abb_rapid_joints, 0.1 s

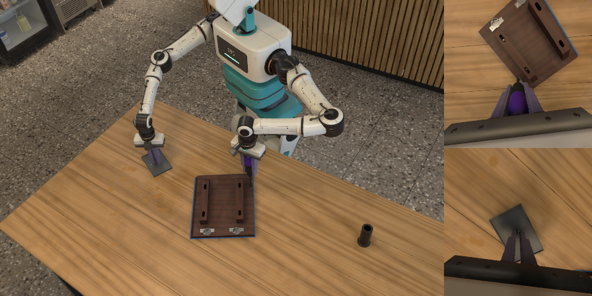R joints 79 7 -106 48 93 -70 -6, 575 -84 15, 0 0 -100, -75 66 0, 11. L joints 77 79 -86 127 -96 85 -110, 339 331 136, -1 0 -100, 37 -93 0, 31. Torso joints 375. Base. Camera 974 1223 1479, -34 -59 -74, -80 59 -10
T_ROB_R: MoveAbsJ [79.2,6.9,-106.0,48.5,93.1,-70.3,-6.1], vmax, fine, tool0;
T_ROB_R: g_MoveTo 11.1;
T_ROB_L: MoveAbsJ [77.1,79.1,-85.6,126.9,-96.3,85.0,-110.1], vmax, fine, tool0;
T_ROB_L: g_MoveTo 31.3;
Set_torso [374.9];
Set_base [0.0,0.0,0.0];

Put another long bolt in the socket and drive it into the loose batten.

T_ROB_R: MoveAbsJ [79.1,6.6,-106.0,48.0,93.1,-70.3,-6.3], vmax, fine, tool0;
T_ROB_L: MoveAbsJ [76.8,79.3,-85.9,126.9,-96.9,84.3,-110.1], vmax, fine, tool0;
T_ROB_L: g_MoveTo 23.6;
Set_base [0.1,0.0,0.0];
